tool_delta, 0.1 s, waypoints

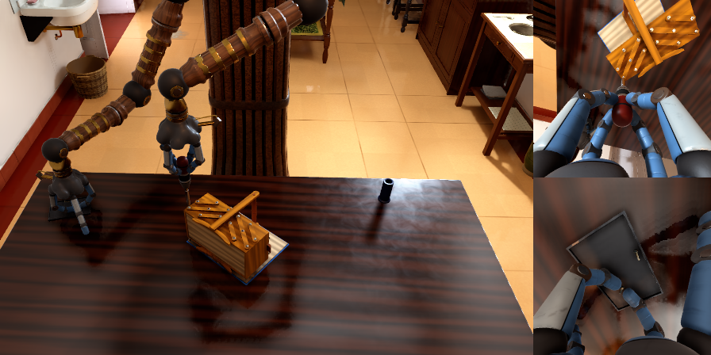R -691 1219 1188, 0 100 0, 86 0 51, 12, tips 0 -16 162, 146 0 158, 0 16 162, -145 0 159. L -237 876 1045, -2 100 3, 88 3 -48, 28, tips 0 23 178, 22 0 177, 1 -24 178, -24 0 178. Base. Camera 1982, 1 66 75, 100 -2 0

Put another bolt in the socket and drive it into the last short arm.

R500500501500500500501t500500501i500500500m500501501r498500498 L500500499500500500485t502472482i462501474m499542469r537499474 B500500501
